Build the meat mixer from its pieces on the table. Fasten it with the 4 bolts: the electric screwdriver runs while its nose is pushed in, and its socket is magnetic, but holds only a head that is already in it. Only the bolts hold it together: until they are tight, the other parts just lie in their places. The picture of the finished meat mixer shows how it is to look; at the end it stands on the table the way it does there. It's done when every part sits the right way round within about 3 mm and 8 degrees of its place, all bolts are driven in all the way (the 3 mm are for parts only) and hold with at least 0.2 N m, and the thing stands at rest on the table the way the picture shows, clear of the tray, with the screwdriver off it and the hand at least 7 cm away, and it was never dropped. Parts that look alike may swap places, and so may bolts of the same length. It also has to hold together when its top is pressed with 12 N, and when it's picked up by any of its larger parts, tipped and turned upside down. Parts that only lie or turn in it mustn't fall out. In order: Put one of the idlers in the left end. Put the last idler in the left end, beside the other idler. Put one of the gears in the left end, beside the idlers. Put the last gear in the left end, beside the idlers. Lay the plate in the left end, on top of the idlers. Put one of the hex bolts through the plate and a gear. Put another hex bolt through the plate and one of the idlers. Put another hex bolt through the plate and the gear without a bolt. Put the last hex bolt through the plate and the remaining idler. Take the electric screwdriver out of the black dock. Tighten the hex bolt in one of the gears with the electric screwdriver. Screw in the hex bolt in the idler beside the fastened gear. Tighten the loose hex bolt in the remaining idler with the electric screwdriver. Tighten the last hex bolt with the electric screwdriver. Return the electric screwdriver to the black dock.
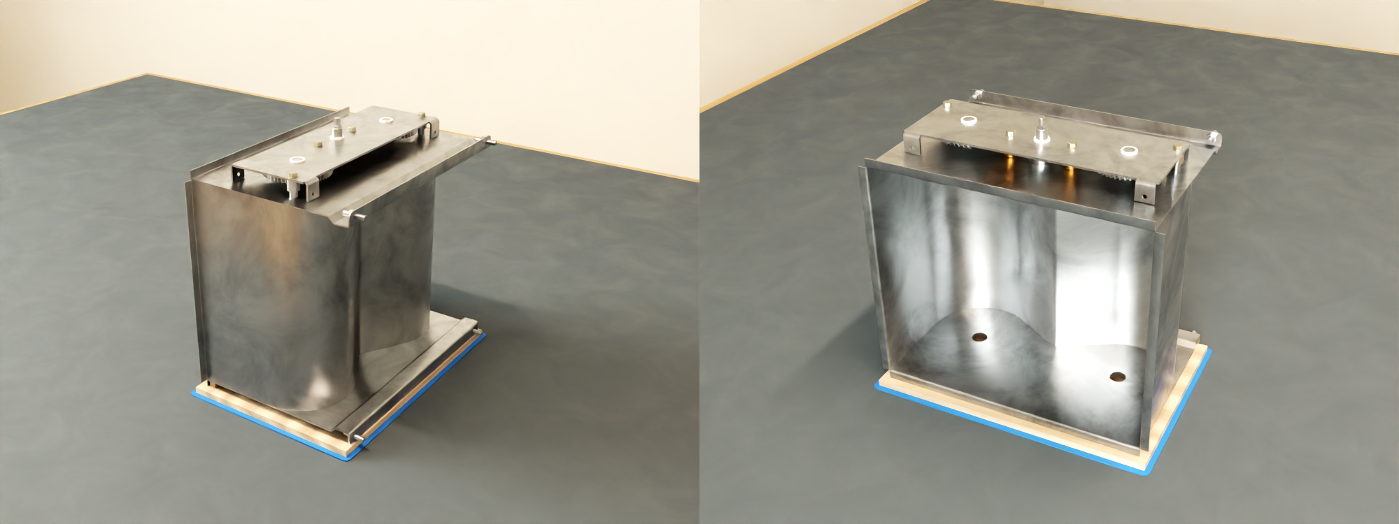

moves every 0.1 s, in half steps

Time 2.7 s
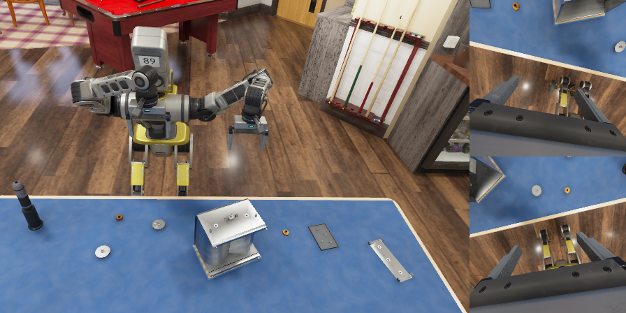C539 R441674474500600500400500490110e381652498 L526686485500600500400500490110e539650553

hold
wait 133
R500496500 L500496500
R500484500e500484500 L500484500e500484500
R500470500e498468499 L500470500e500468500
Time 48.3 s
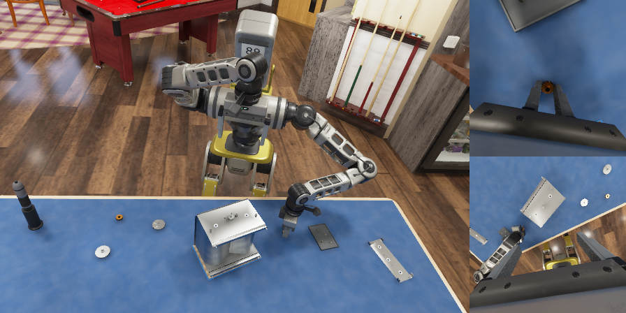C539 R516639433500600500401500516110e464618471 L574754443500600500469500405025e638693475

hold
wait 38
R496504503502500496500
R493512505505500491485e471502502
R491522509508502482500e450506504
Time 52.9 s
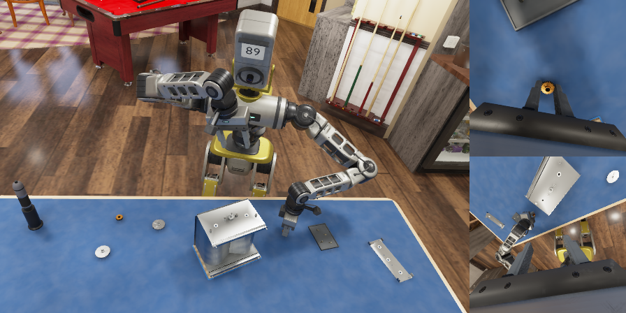C539 R513649437534593515408530525061e445625471 L572751443498600500467500405025e638692475

R495536513529518452484 L471446498501516519500
R495536513529520455500 L461434497501524528500
R495534513532522458494e431568514 L449426497500528537500
R496534511534524459500 L444422499498532540500
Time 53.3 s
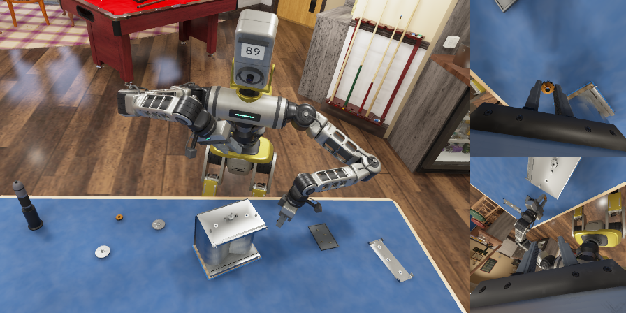C539 R512656440565572526427549547039e429641472 L563737443477597503452491413025e640688475

R495532509536524460500 L442422498497532544500
R493532508535526462500 L442424498496532545500
R494532506537528466500 L442424498493530546500
R494532506538528468500 L440424497490528547500
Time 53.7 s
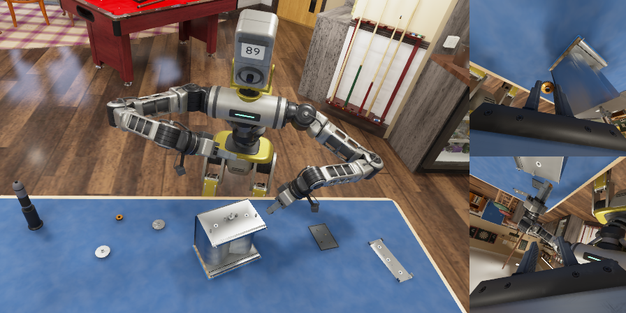C539 R511663441586544526453549573039e417656478 L551720442447585507440468427025e641686475

R493530505539530471500e458552543 L438424496488528546500
R492530502540530472500 L438424496486526547500e491510491
R493532501539530474500 L438424496485524549500
R495532502541532475500 L438424496484520550500
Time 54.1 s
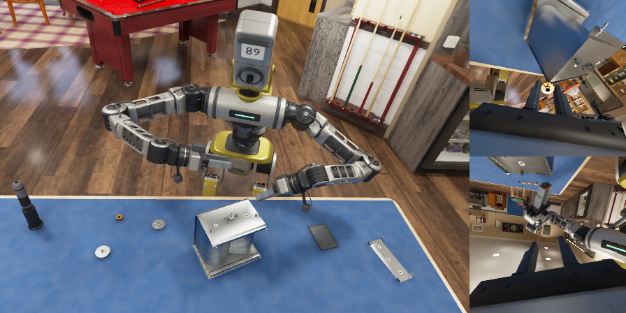C539 R510670442597519514480532593039e409666487 L538704441423563511443441443025e639688473

R493534501542532477500 L440426497482518549500
R494534499543532480500 L441422495480516548500
R495536497544530483500 L441422495480514548500
R498536499540528485500 L441420495479510550500
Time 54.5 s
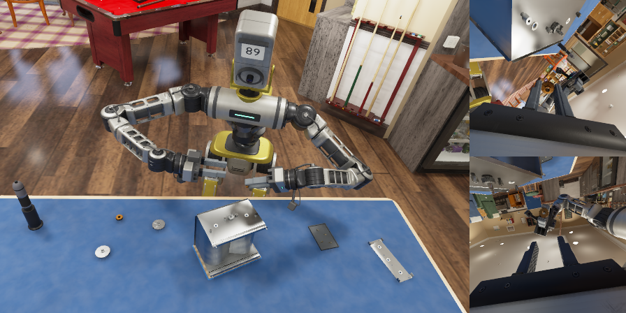C539 R508677441600503494506501600039e404674496 L525687440407533514464416459025e633695470

R503532499532522488500 L444422494479508550500
R505526498523516492500 L451430494480506544500
R505518498514508496500 L457440495483504539500
R503508499505504498500 L470456497489500528500
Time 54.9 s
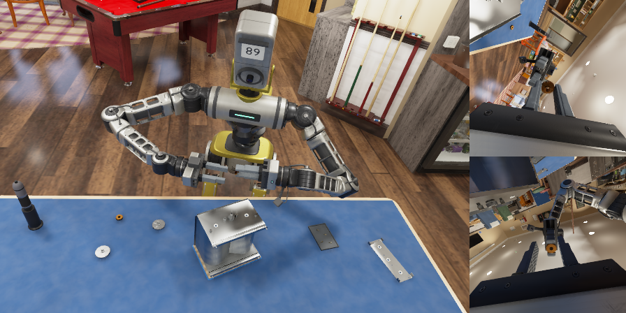C539 R509682441599500484515486598039e403678500 L515673439401505515491404472025e622705466

R502502501 L480472498492500518500
L491486500
hold
L500500500502500501500
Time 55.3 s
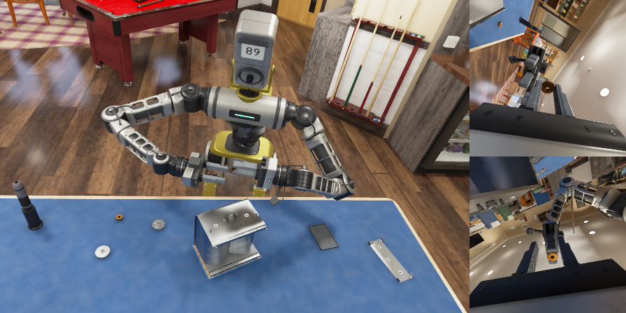C539 R509682441599499484516486598039e403678500 L513670439401500515496403474025e619707465

hold
hold
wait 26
R503494499
R505486498
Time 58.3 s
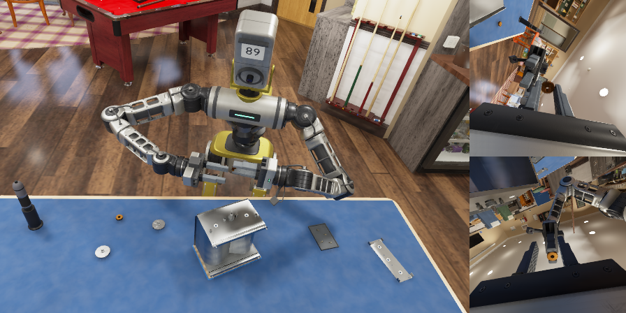C539 R510681441599499484516486598039e403678500 L513670439401500515496404474025e619707466

R509474496502500501500
R513466493503500499500
R516466493503500499500
R515470494e505478482
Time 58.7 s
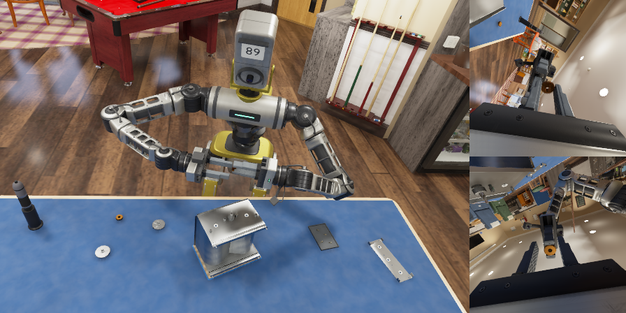C539 R512675440599500484516484597039e404675497 L513670439401500515496404474025e619707466

R512474495
R512480495
R509486496
R504492497
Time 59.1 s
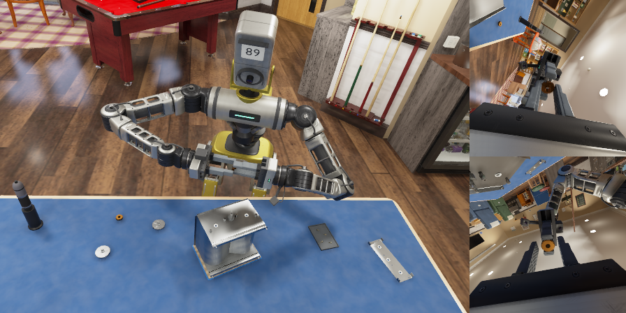C539 R515671439599500484516484597039e405672494 L513670439401500515496404474025e619708465

R501496498
hold
hold
R500500500500500500461
hold
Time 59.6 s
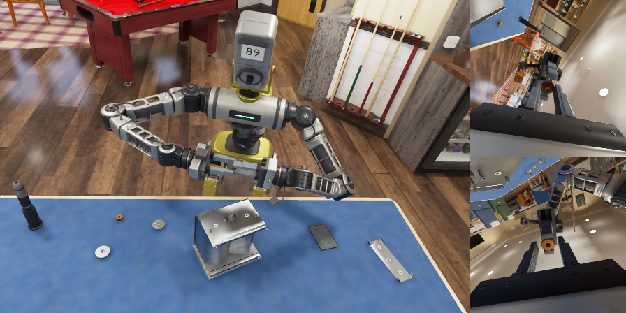C539 R515671439599500484516484597030e405672494 L513670439401500515496404474025e619708465

hold
hold
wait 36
L500500500500500500515
L500500500500500500511
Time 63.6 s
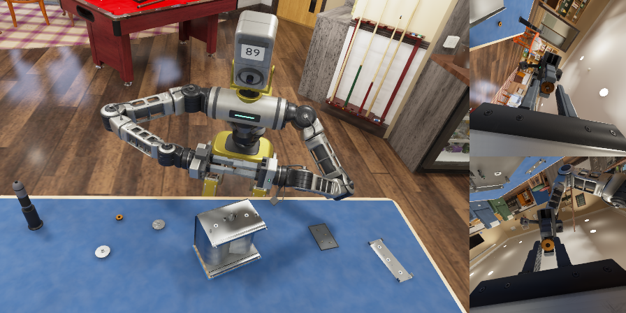C539 R515671439599500484516484597025e405672494 L513670439401500515496404474040e619708465

hold
hold
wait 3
L500500500500500500504
hold
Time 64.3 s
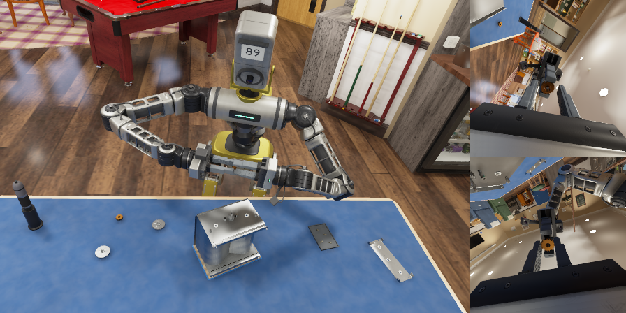C539 R515671439599500484516484597025e405672494 L513670439401500515496404474040e619708465

hold
L502500501500500500497
R498500499500498500500 L512500500
R496502498 L523500495498500499500
